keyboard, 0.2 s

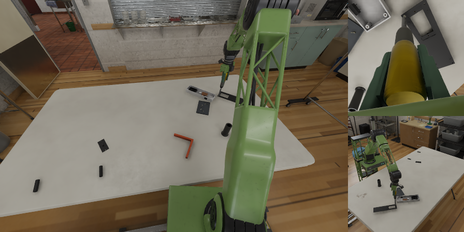R 395 581 895, 7 100 -7, 76 0 65, 34. Base. Head 2 48. Camera 747, 0 74 67, 100 0 0

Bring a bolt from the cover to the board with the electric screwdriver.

> x9
